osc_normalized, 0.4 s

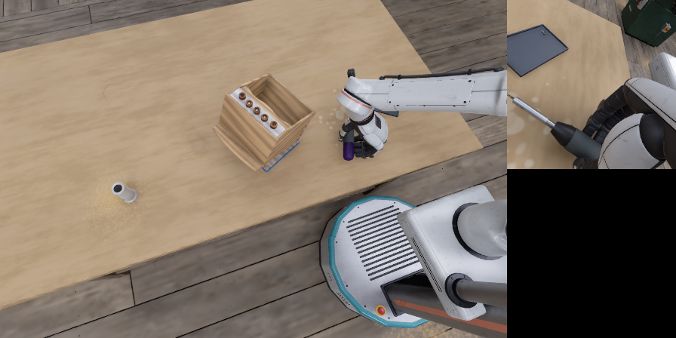R 471 229 42, 11 14 -98, -41 -90 -17, 30, tips 23 36 176, 29 88 178, 5 87 177, -17 87 173, -39 85 155. Base. Camera 198 706 838, 32 -14 -94, -32 -95 3

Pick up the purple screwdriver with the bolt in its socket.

[0.001, -0.001, 0.067, 0.000, 0.000, 0.000, 0.78, 0.000, 0.000, 0.000, 0.000, 0.000, 0.000, 0.000, 0.000, 0.000, 0.000, 0.000, 0.000, 0.000, 0.000, 0.000, 0.000, 0.000, 0.000]
